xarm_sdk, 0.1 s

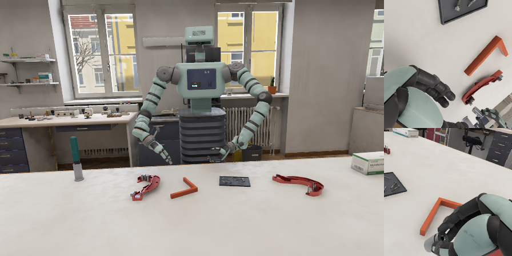R 454 -221 111, -19 54 -82, 94 33 0, 10, tips 13 28 104, 18 52 105, 4 51 105. L 407 9 109, 32 -88 34, -12 32 94, 32, tips 12 -17 104, 18 -62 105, 3 -61 105. Base. Camera 1556 -149 515, -97 5 -22, 6 100 -3
right.set_servo_cartesian([454.3, -220.7, 111.3, -180.0, -34.6, 109.1])
right.set_gripper_position(110)
right.move_thumb(12.9, 28.4, 104.0)
right.move_index(17.7, 52.2, 105.1)
right.move_middle(3.5, 50.7, 104.8)
left.set_servo_cartesian([407.1, 8.9, 108.9, 70.1, 0.1, 20.1])
left.set_gripper_position(336)
left.move_thumb(12.3, -17.1, 104.1)
left.move_index(17.5, -61.7, 105.1)
left.move_middle(3.5, -61.5, 105.1)
base.move(0.0, 0.0, 0.0)

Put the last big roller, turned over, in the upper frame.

right.set_servo_cartesian([460.7, -262.3, 105.4, -180.0, -25.2, 108.6])
right.set_gripper_position(0)
right.move_thumb(13.6, 36.5, 101.9)
right.move_index(17.2, 45.7, 103.2)
right.move_middle(3.2, 48.2, 103.5)
left.set_servo_cartesian([407.1, 8.7, 108.9, 70.1, 0.1, 20.1])
left.set_gripper_position(340)
left.move_thumb(12.5, -16.9, 104.1)
left.move_index(17.5, -62.2, 105.1)
left.move_middle(3.5, -61.9, 105.0)
base.move(0.1, 0.1, 0.0)
